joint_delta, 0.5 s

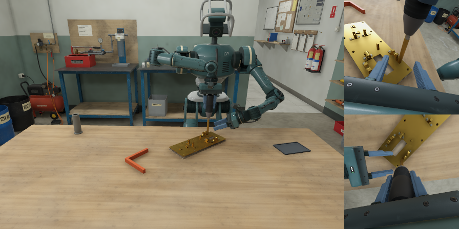R joints 101 28 -100 103 -82 83 -109, 434 -77 944, 2 0 -100, 5 -100 0, 37. L joints 45 26 -60 82 110 -60 106, 443 -34 831, -18 -88 -44, -98 21 0, 56. Torso joints 358. Base. Camera 1585 -283 1347, -93 1 -37, 0 100 0

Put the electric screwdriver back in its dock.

R537502526489544536488490 L557516500497492458544521 T498 B500500500
